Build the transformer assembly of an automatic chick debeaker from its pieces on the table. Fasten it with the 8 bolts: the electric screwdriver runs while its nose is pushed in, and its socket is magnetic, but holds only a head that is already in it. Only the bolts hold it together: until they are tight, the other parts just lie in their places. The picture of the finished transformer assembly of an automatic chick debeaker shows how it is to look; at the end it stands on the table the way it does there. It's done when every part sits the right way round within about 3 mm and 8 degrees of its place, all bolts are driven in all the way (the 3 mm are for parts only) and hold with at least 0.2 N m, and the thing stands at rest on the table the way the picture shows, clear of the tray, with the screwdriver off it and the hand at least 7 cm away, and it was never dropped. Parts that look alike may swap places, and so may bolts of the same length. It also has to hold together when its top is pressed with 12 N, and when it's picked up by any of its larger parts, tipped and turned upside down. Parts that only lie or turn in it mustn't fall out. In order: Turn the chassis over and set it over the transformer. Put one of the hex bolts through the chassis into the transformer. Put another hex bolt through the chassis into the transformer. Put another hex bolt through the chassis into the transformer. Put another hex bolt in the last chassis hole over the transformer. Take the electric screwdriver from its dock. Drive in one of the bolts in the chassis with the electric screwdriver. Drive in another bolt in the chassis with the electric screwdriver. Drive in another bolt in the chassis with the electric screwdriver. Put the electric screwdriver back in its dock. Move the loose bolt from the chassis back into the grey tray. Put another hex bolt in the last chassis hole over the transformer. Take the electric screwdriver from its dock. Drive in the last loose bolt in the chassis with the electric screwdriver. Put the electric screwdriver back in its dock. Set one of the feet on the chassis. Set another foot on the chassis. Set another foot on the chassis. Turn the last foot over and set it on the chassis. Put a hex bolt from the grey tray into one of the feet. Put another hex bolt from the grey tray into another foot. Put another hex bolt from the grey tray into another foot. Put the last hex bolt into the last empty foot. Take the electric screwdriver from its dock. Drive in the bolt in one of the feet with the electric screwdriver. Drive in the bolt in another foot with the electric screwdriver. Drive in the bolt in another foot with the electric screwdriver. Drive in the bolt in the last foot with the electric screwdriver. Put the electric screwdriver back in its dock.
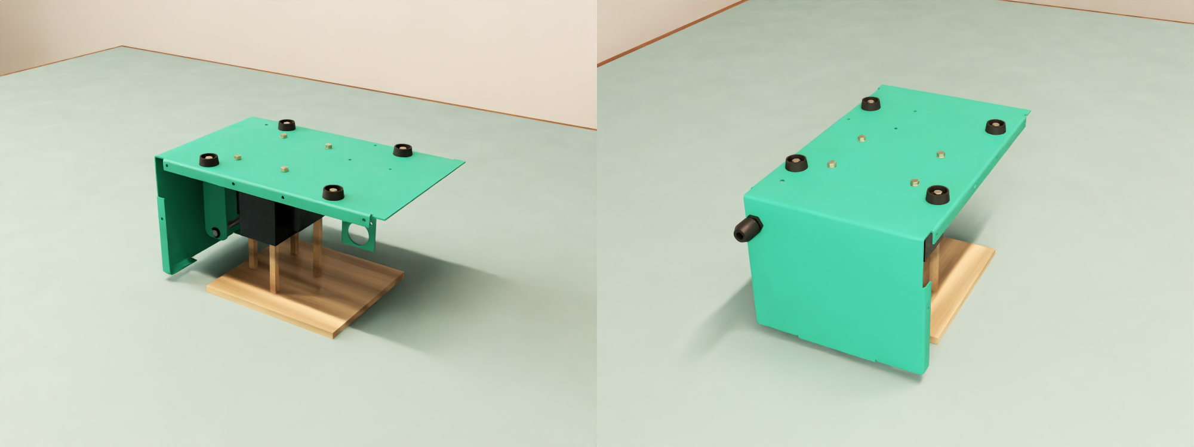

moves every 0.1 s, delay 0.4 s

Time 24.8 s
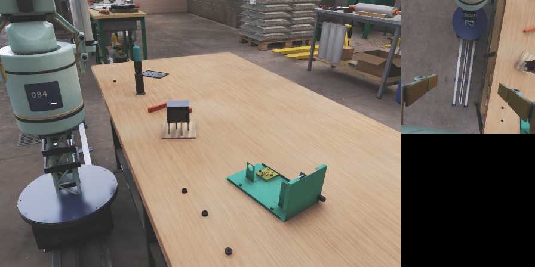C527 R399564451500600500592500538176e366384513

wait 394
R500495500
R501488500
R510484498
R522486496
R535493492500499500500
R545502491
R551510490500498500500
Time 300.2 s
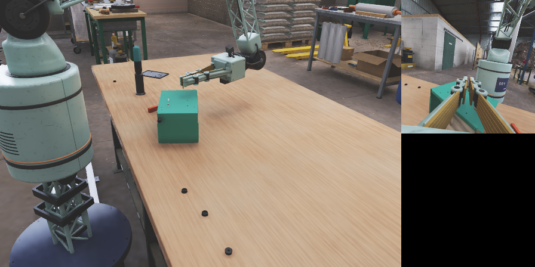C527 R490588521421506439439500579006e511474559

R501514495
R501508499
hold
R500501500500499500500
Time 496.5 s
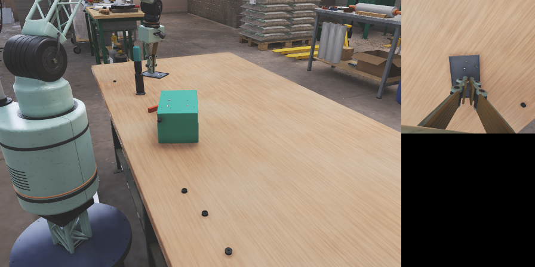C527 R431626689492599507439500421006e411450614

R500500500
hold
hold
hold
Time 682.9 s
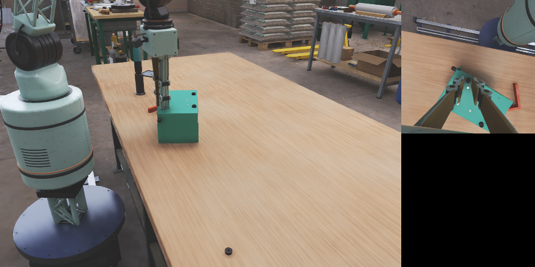C527 R469599499500600502457498590024e409414520

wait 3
R500496500
R500489500
R501481500
R501476500
R501478500
R500484500
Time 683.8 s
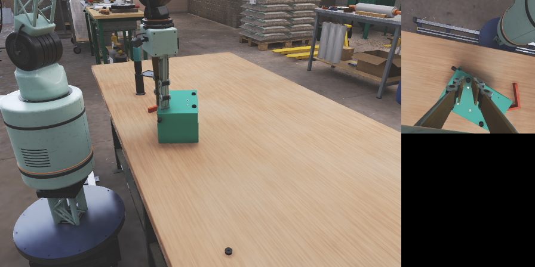C527 R469598499500600502457498590024e409414520

R500493500
hold
R500500500
hold
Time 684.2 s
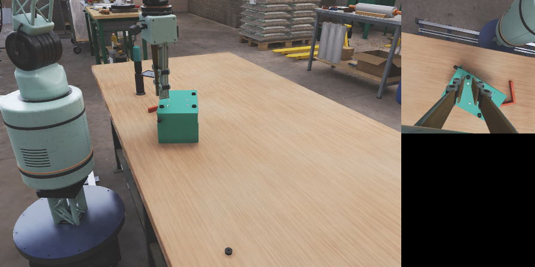C527 R469589499501600502457499590024e401411523

hold
B498499500
B493497500
B486493500
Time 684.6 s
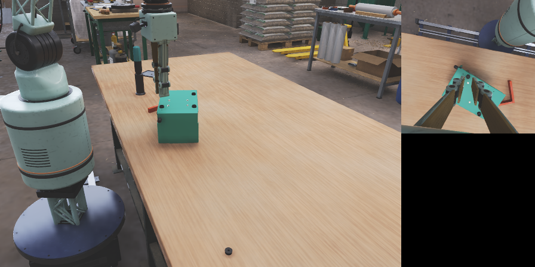C527 R469587499500600502457498590024e400410523

B477489500
B469486500
B462482499
B456479499
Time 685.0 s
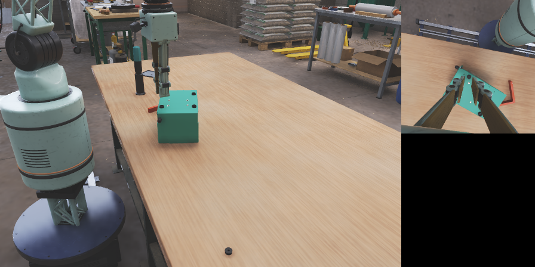C527 R470587497500600502457499590024e400410522

B449477499
B444474500
B441472500
B437471499
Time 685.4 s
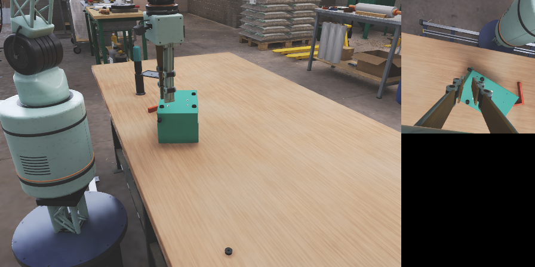C527 R477587481500600502457499590024e407410506

B435470499
B434468499
B433468499
B433469499
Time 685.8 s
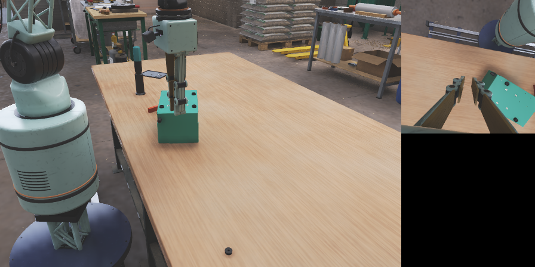C527 R485587460500600502457499590024e415410488

B435470499
B438471500
R500500500 B441472500
B445474499
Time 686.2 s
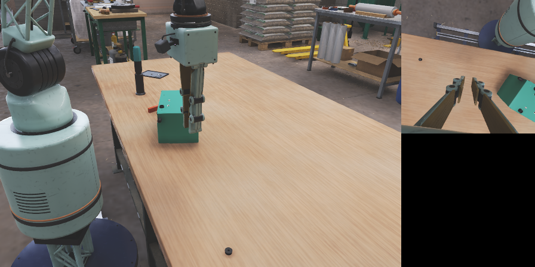C527 R497587431500600502458498591024e426410459

B451477499
B457480499
B463483500
B470486500
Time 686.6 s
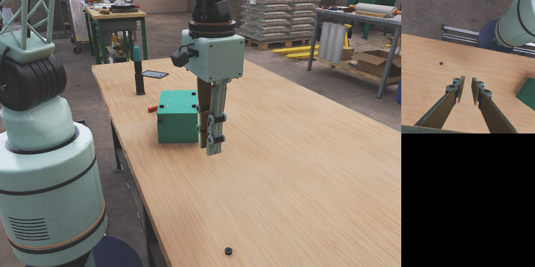C527 R509587402500600502458498591024e440410427

B478489500
B486493500
B493497500
hold
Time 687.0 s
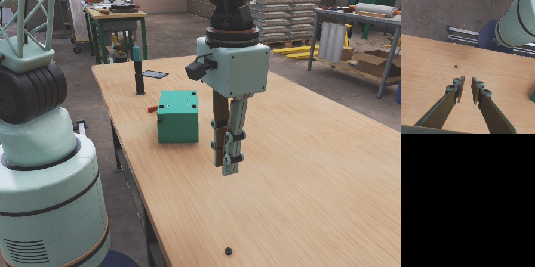C527 R516587385500600502458498591024e447410410

hold
hold
hold
hold
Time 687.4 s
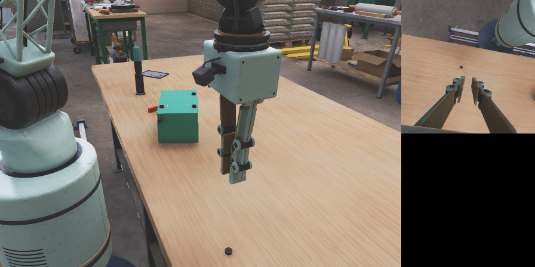C527 R517587382500600502458498591024e448410406

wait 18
R500496500
R500491499
R499498495500498500500
R498513490500496500504
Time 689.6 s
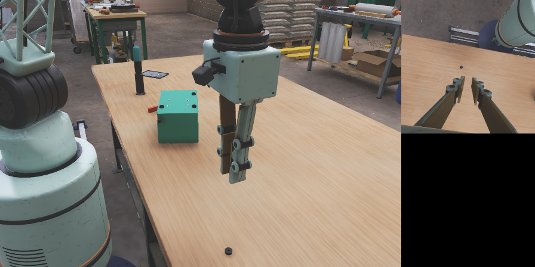C527 R517587382500600502458498591024e448410407

R497529485500493500500
R496538483499490500508
R496543483499487500500
R497545484498486500500
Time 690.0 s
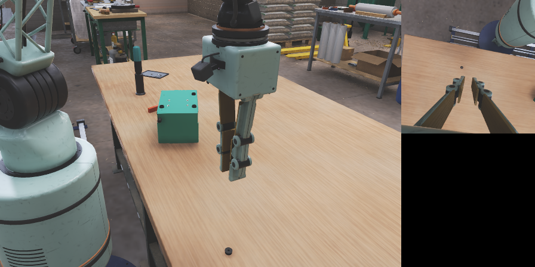C527 R517586380501600502456499590024e447410407

R497543484498487499500
R497541487498488499500
R497535489498490499500
R498529493499493499505
